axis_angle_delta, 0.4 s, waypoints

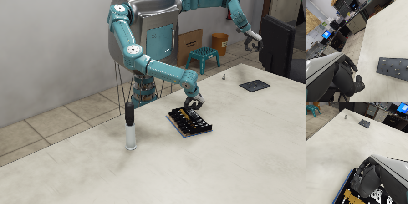R 544 -176 17, -35 -13 -93, 33 91 -25, 0, tips 18 38 106, 19 56 107, 7 45 63. L 502 397 162, 0 0 -100, -76 -64 0, 7, tips 18 -32 106, 18 -63 108, 7 -44 74. Base. Camera 1448 -1245 823, -65 59 -48, 67 74 0

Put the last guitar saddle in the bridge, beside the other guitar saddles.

right position: 0.0 0.0 -0.2; rotation: 0.61 0.79 0.03 0.1; gripper: 0.2; thumb: 0.0 -0.3 0.0; index: 0.0 0.3 0.0; middle: 0.0 -0.1 0.1
left position: 0.0 0.0 0.0; rotation: -0.13 0.47 0.87 0.1; thumb: 0.0 0.0 0.0; index: 0.0 0.0 0.0; middle: 0.0 0.0 0.0
base: 0.0 0.0 0.0
